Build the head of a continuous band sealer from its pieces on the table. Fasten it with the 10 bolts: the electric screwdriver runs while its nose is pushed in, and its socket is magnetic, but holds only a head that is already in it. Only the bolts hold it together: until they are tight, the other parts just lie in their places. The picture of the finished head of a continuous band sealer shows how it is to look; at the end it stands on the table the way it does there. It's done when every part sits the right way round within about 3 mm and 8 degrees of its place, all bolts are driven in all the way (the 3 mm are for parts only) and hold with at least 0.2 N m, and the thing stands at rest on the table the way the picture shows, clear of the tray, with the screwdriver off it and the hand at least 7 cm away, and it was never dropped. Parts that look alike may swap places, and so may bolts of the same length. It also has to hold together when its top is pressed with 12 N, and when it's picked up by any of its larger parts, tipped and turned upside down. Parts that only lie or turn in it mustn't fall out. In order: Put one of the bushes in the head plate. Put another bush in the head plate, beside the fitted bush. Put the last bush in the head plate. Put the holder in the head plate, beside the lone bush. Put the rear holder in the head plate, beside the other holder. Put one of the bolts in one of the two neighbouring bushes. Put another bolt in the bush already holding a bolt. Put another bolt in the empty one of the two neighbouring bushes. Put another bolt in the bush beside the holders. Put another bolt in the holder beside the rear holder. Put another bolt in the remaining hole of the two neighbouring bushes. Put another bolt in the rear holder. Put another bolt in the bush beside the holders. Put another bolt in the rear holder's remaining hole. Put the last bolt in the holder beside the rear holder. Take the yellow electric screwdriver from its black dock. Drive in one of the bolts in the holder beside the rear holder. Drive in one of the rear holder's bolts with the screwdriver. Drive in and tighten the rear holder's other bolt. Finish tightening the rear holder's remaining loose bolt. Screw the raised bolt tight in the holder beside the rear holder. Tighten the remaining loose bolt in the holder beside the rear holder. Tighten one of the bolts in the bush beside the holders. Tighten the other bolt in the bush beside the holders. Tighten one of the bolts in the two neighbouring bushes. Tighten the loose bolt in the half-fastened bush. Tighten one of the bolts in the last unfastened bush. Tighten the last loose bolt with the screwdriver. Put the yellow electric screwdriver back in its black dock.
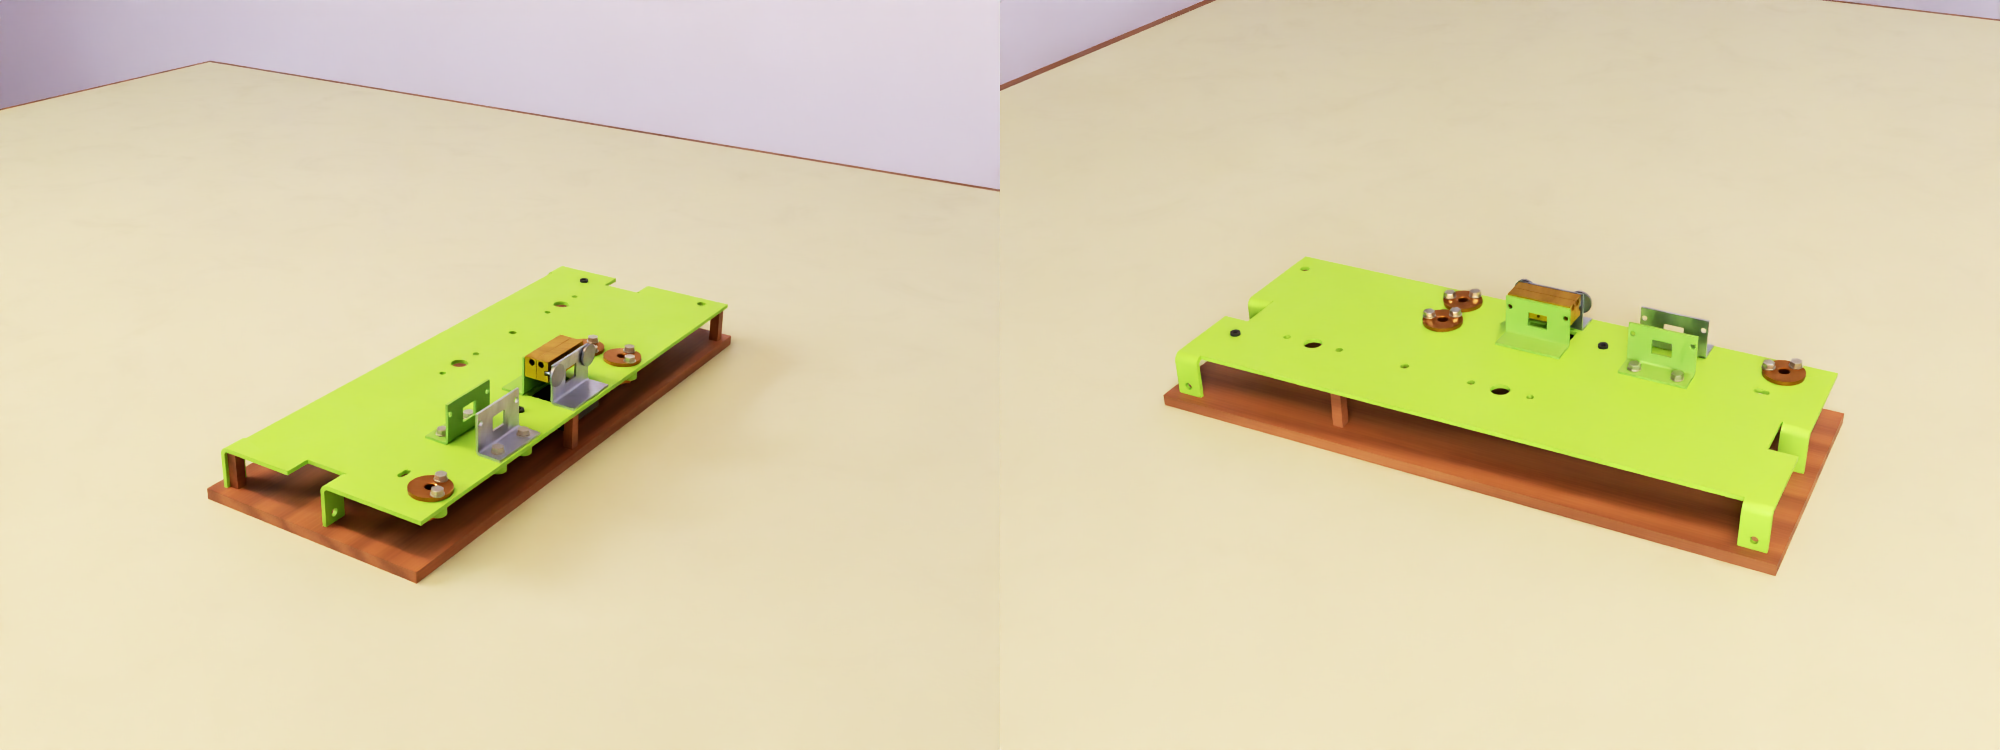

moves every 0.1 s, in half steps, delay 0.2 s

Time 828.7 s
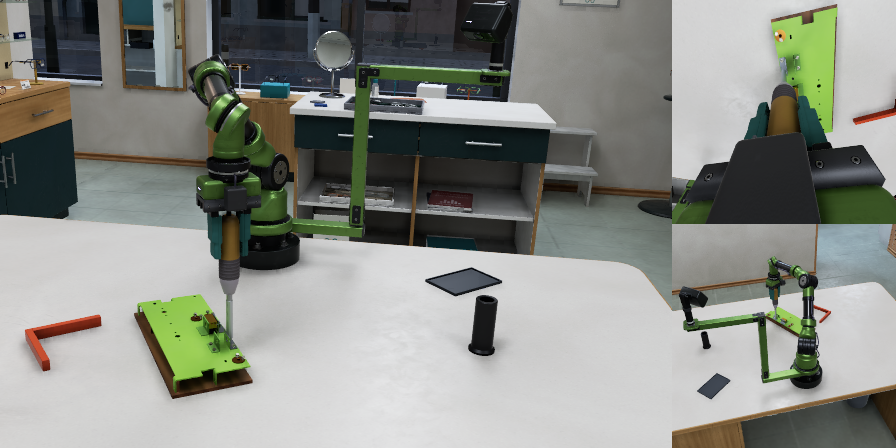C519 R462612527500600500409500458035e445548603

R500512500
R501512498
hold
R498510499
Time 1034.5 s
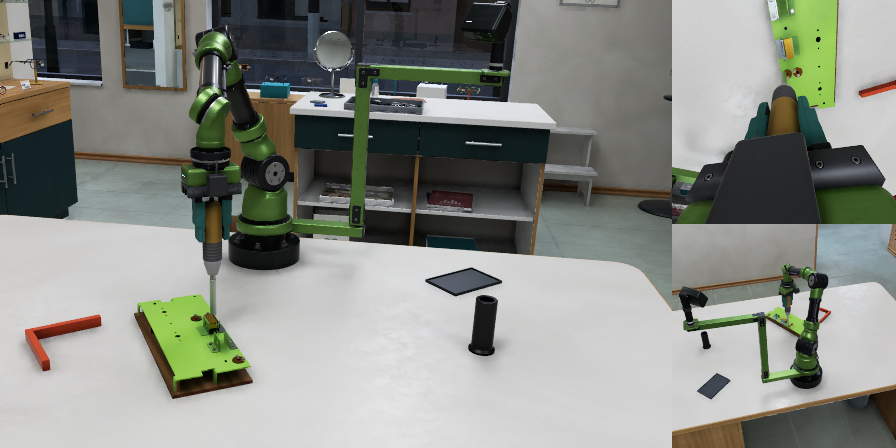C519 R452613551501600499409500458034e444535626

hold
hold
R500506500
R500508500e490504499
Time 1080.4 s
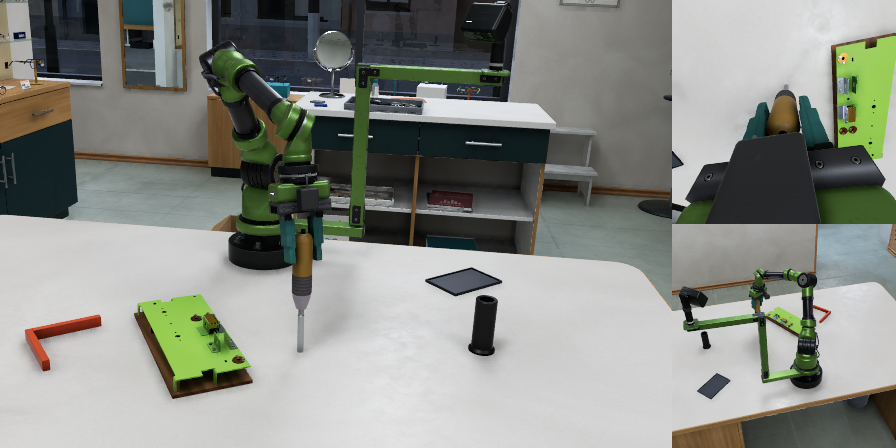C519 R493615533509598481409500458037e449542609

hold
hold
hold
hold
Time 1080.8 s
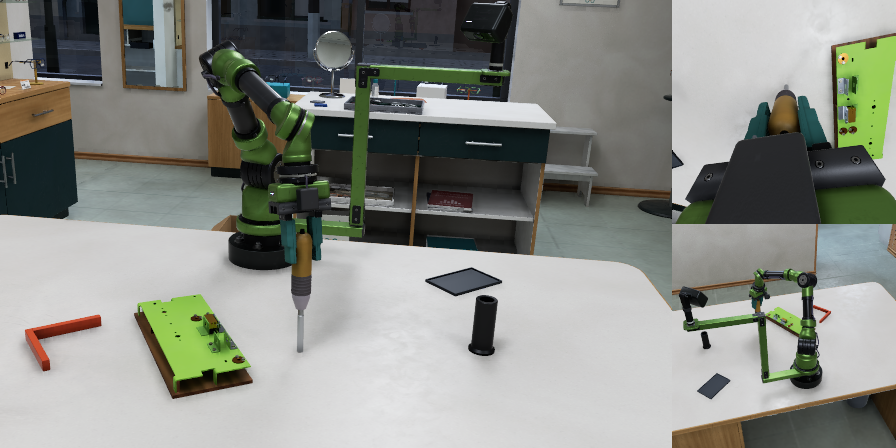C519 R493615533509598481409500458034e449542609

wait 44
R500498500
R500488500
R506476500
R520462499500498500500
R541456498498494499500
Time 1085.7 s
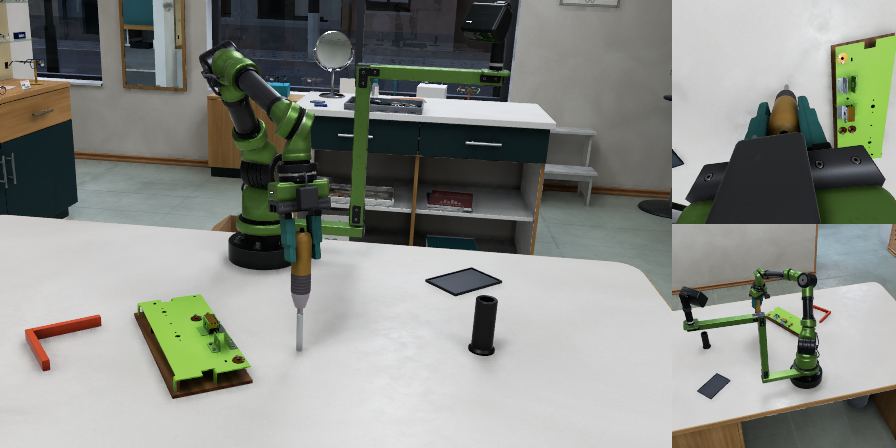C519 R493614533509598481409500458034e449542609

R567456499498492499500
R582462500498490499500
R591466502497488497500e535512475
R592468503498488496500
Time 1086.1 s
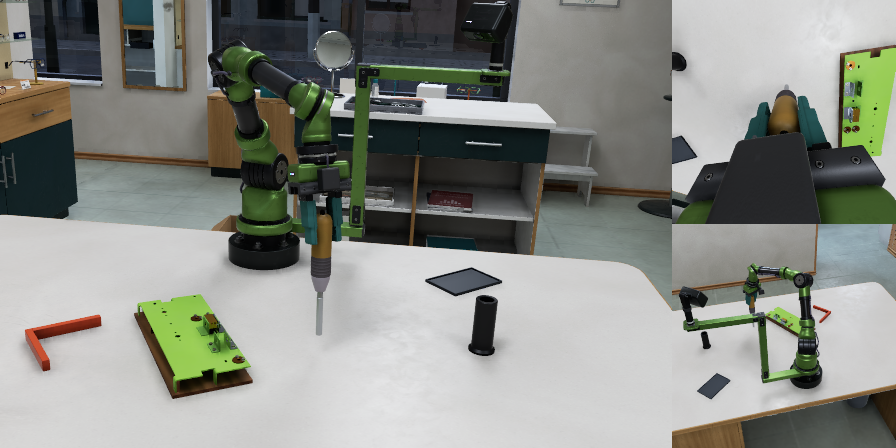C519 R504606532510598481411500454034e454541608

R594468504498488496500
R594468504497488497500
R594468507497488497500
R593468512498488496500
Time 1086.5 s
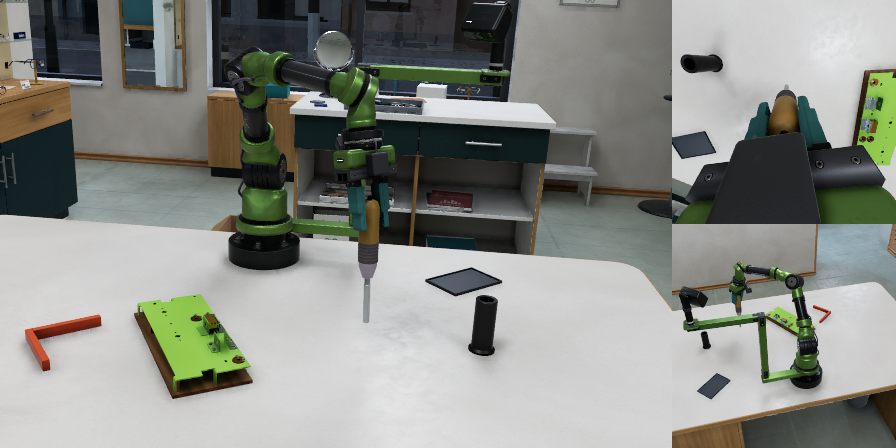C519 R524599533514597481416501446034e463544603

R592468513497490497500
R593468514497490497500
R593470517497488497500
R591470520497488497500
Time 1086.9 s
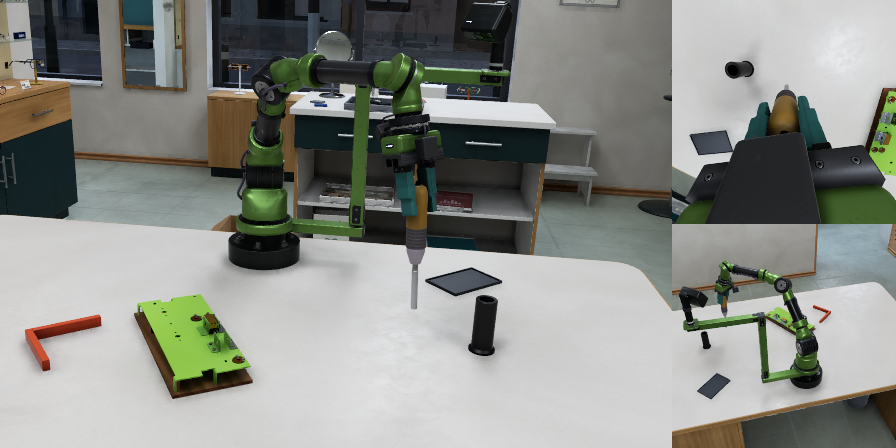C519 R544592536517597481421502439034e476548599

R591468520495490496500
R585472518497490497500
R572486515498490499500
R552504510
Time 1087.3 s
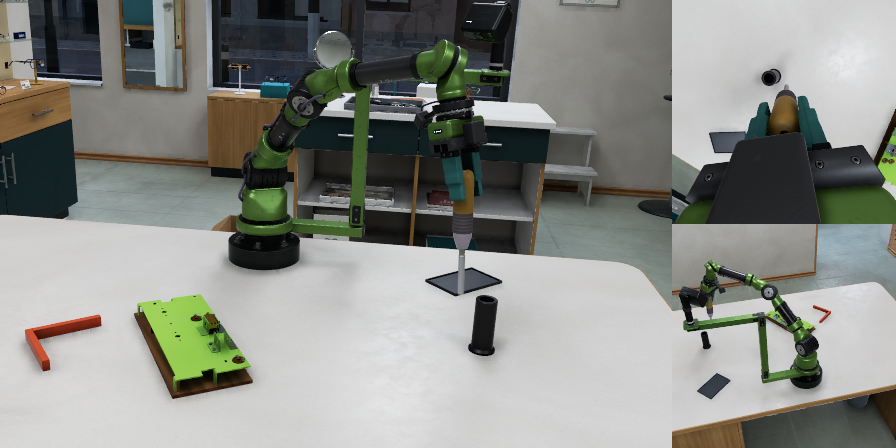C519 R564586540520596480426502433034e493554599

R530524502500498500500
R514538499
R507544498502500501500
R505542497503500503500
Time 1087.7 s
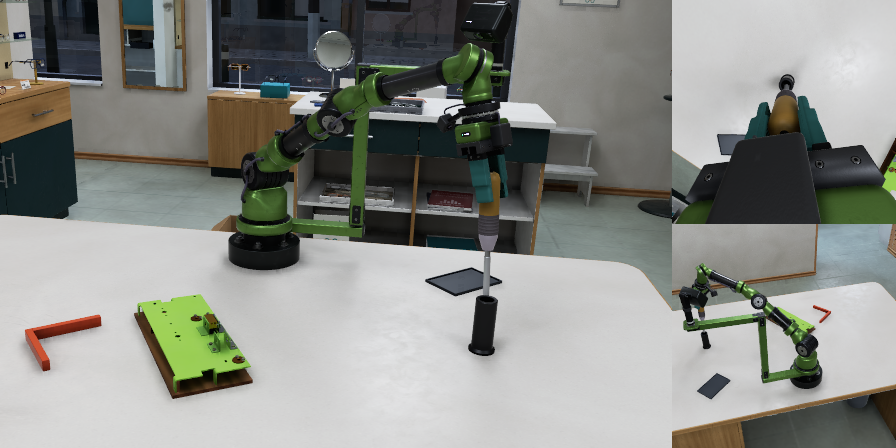C519 R573588542521596481429502430034e507562600

R505542497502500504500
R507542498502500504500
R505542497e495514485
R504542498503500503500
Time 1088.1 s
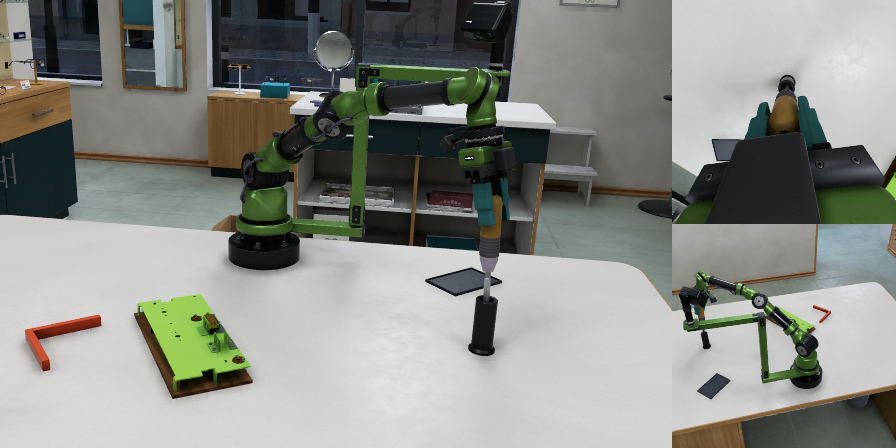C519 R575599541519597482429501430034e506563598

R503538497
R503534497502500504500
R501528498
R503522500
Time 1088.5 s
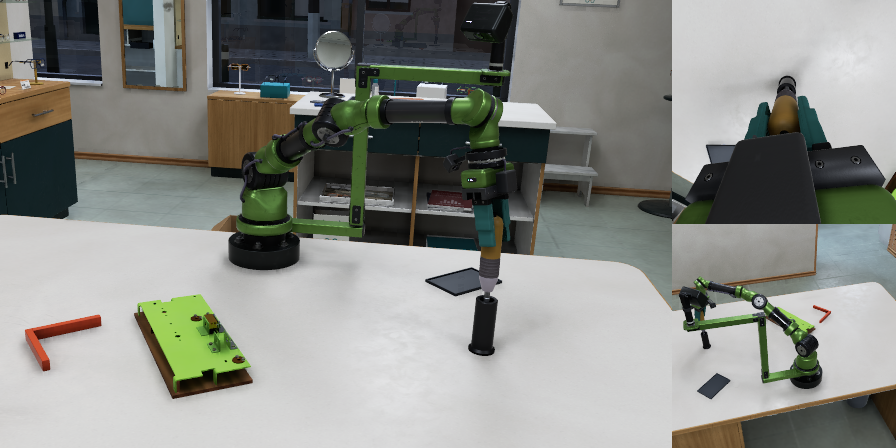C519 R576608540517597484429501430034e505567596

R501516498502500501500
R500512500
R500508500
R500504500
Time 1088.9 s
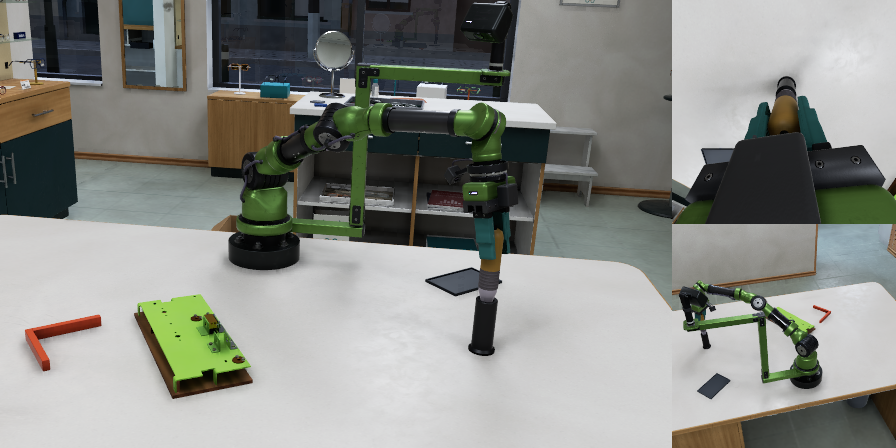C519 R577613540515598485429500430034e506569595

hold
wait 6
R500504500502500501522
hold
hold
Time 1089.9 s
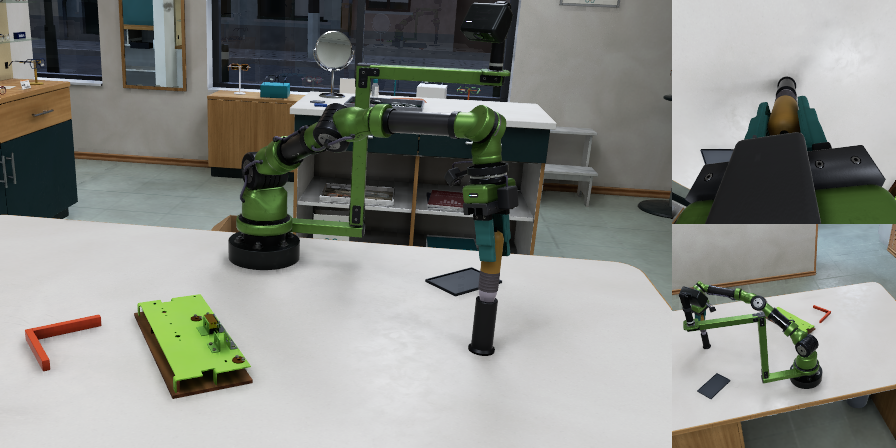C519 R577614540515598485429500430034e506569595

hold
hold
hold
R500498500
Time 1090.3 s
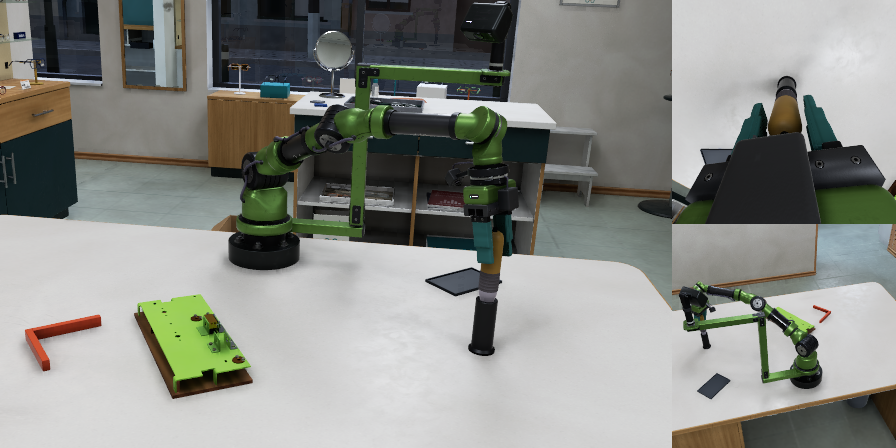C519 R577614540515598485429500430055e507570595

R499492502
R497484503
R496470505
R493460508
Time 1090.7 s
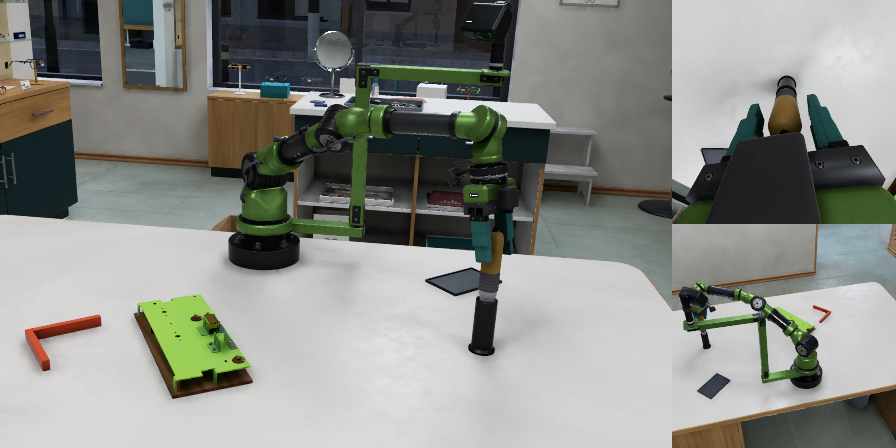C519 R576613540515598485429500430056e507569595

R492452509
R491448511
R491448511
R492452509
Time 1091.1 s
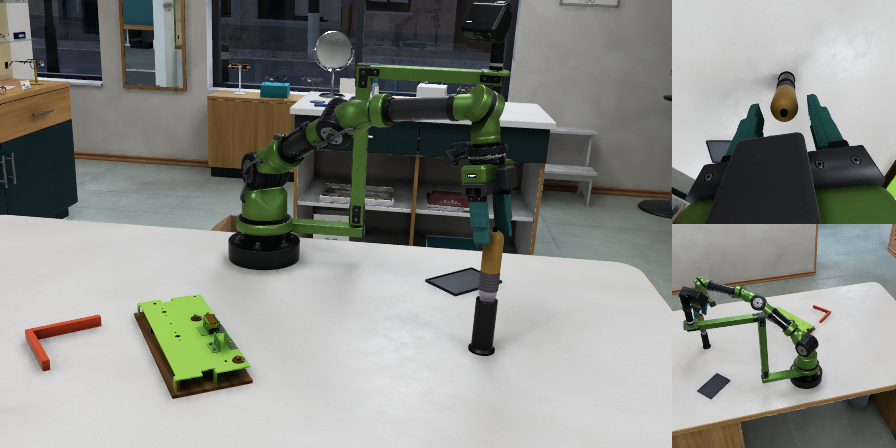C519 R575604542515598485429500430056e507567597

R493462508
R496474505
R497488503
R499498502
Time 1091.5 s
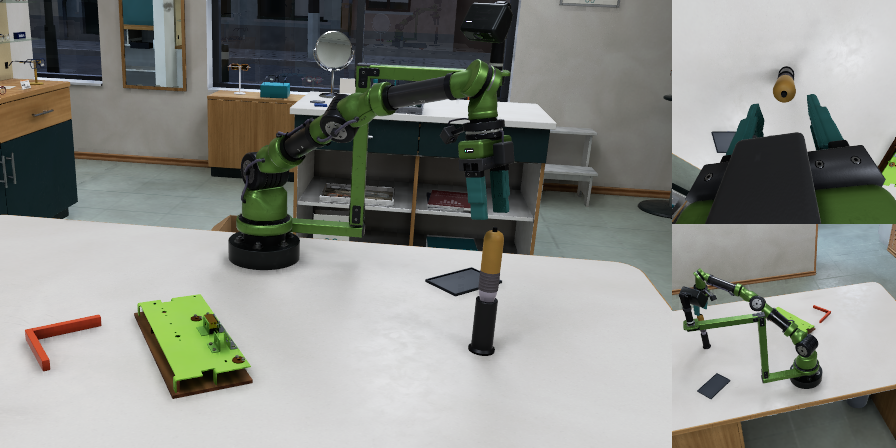C519 R573595544515598485429500430056e509565600

hold
hold
hold
hold
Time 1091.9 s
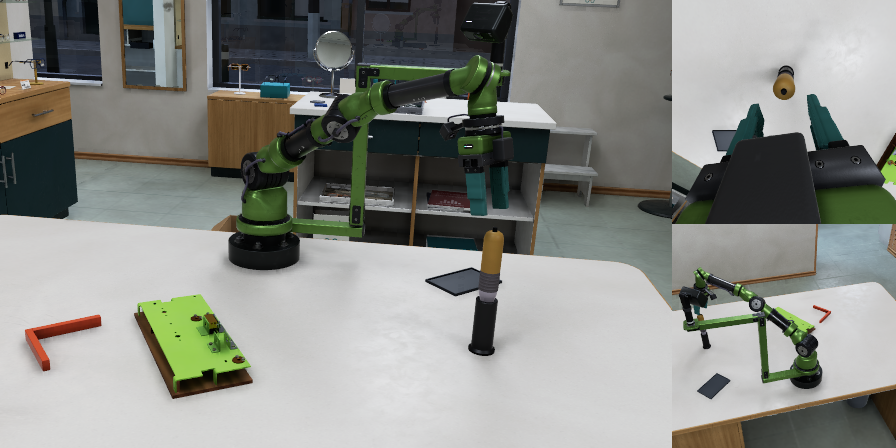C519 R573594544515598485429500430056e510565600

hold
hold
hold
hold
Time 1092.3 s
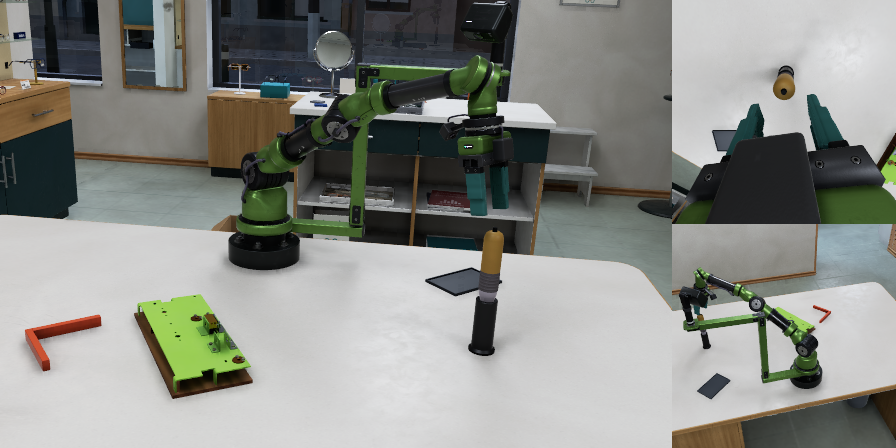C519 R573594544515598485429500430056e510565600

hold
hold
hold
hold
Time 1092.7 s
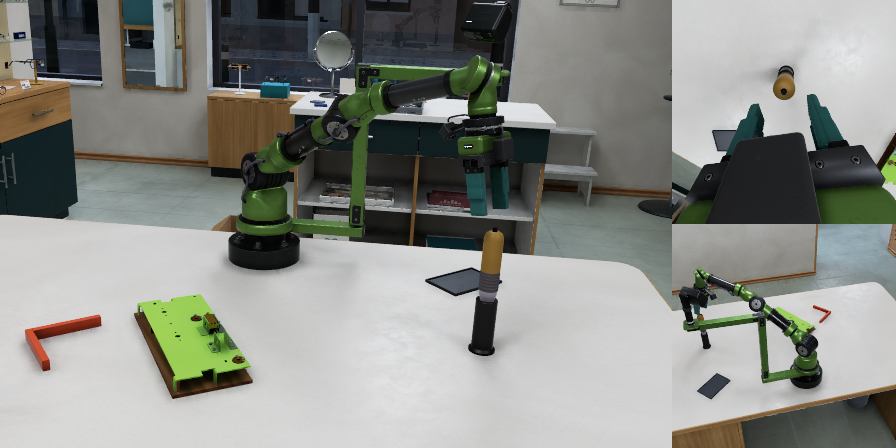C519 R573594544515598485429500430056e510565600

done
